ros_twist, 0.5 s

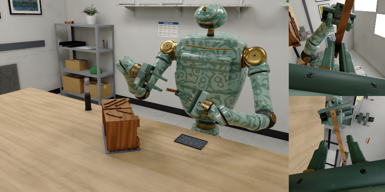R 497 -68 330, 0 95 -30, -34 29 89, 39. L 470 4 299, 1 -95 30, -34 29 90, 11. Base. Camera 1435 420 626, -81 -50 -32, -53 85 2

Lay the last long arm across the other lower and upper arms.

right_twist: {linear: {x: 0.000, y: 0.072, z: -0.023}, angular: {x: 0.00, y: 0.00, z: 0.02}}
right_gripper: {position: 0.026}
left_twist: {linear: {x: 0.000, y: 0.000, z: 0.000}, angular: {x: 0.00, y: 0.00, z: 0.00}}
left_gripper: {position: 0.000}
cmd_vel: {linear: {x: 0.000, y: 0.000}, angular: {z: 0.000}}
